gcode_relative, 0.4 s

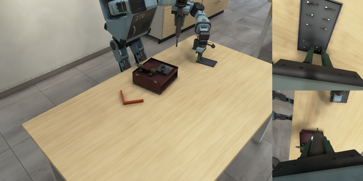R 461 -41 1132, 1 0 -100, 87 49 0, 36. L 526 208 778, -1 0 -100, 21 -98 0, 25. Base. Camera 1332 -1324 1768, -55 55 -62, 71 70 0

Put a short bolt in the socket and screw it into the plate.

T1 G91 G1 X0.0 Y0.0 Z0.0 A0.0 B0.0 C0.0 S0.0
T2 G91 G1 X0.1 Y-0.2 Z-3.6
